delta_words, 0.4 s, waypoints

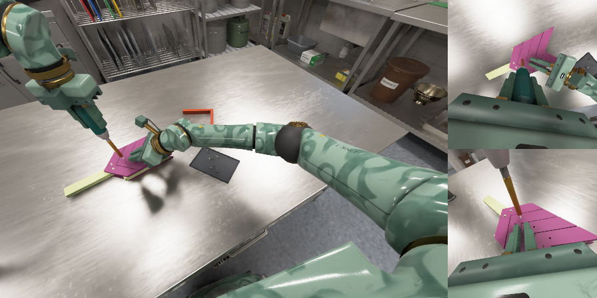R -293 454 326, -86 52 3, 3 0 100, 9. L -334 306 325, 0 100 0, 100 0 -2, 30. Base. Head -18 52. Camera 499, 0 79 62, 100 0 0

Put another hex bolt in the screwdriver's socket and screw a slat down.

R right 1 down 4 near 1 tipright 1 open 1 L right 1 down 3 away 1 tipaway 0 close 30 B500500500 E501500
